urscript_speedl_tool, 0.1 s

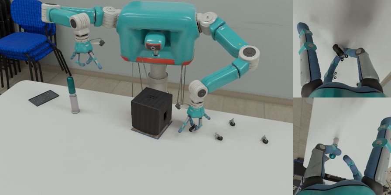R -301 632 1261, 0 100 -1, -58 -1 -81, 11, tips 0 -12 111, 97 0 108, 0 13 111, -96 0 108. L 228 906 1123, 0 100 0, -53 0 85, 15, tips 0 15 123, 91 0 113, 0 -14 123, -94 0 111. Base. Camera 1693, -1 55 84, 100 1 0

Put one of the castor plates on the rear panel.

speedl(in_tool([0.000, 0.000, 0.000, 0.00, 0.00, 0.00]), a=5) # right
rq_move(232) # right
set_thumb([0.000, 0.000, 0.000]) # right
set_index([0.000, 0.000, 0.000]) # right
set_middle([0.000, 0.000, 0.000]) # right
set_ring([0.000, 0.000, 0.000]) # right
speedl(in_tool([0.000, 0.000, 0.000, 0.00, 0.00, 0.00]), a=5) # left
rq_move(254) # left
set_thumb([0.000, 0.000, 0.000]) # left
set_index([0.000, 0.000, 0.000]) # left
set_middle([0.000, 0.000, 0.000]) # left
set_ring([0.000, 0.000, 0.000]) # left
set_base([0.000, 0.000, 0.00])
